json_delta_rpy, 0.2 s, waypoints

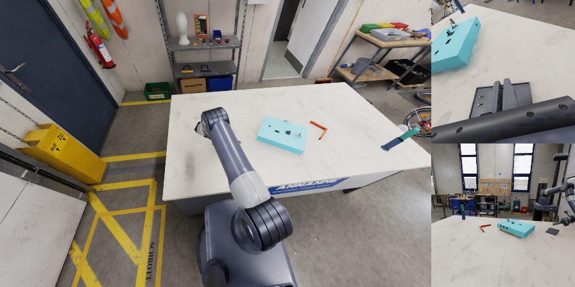R 551 -9 71, -27 -81 -51, -93 36 -7, 6. Base. Head -6 54. Camera 15 147 842, 58 -6 -81, -10 -99 0

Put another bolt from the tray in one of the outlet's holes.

{"arm": {"position": {"x": 6.4, "y": -34.3, "z": 32.6}, "rotation": {"roll": 4.2, "pitch": -7.6, "yaw": -10.0}, "grip": 0.05}, "base": {"forward": 0.0, "left": 0.1, "turn_left": 0.0}}
